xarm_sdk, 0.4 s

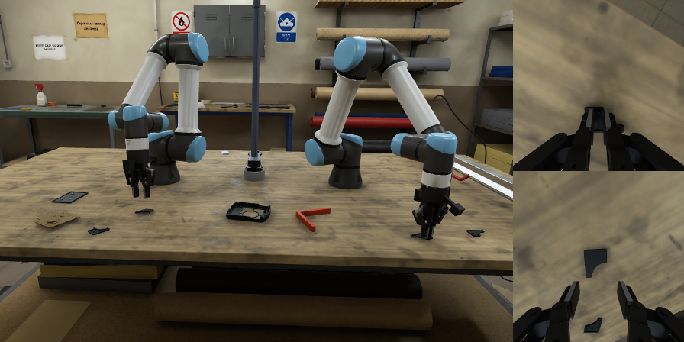R 447 -381 843, 14 5 -99, 49 86 11, 50. L 588 562 790, 0 0 -100, 45 -90 0, 11. Camera 1589 66 1260, -96 -3 -28, -4 100 1
right.set_servo_cartesian([446.8, -381.1, 843.0, 173.4, 5.7, 149.8])
right.set_gripper_position(497)
left.set_servo_cartesian([588.3, 562.5, 790.3, -179.9, 0.1, 26.5])
left.set_gripper_position(112)

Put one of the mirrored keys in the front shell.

right.set_servo_cartesian([446.8, -381.2, 843.0, 173.4, 5.7, 149.8])
left.set_servo_cartesian([588.4, 562.5, 790.4, -179.9, 0.1, 27.0])
left.set_gripper_position(82)
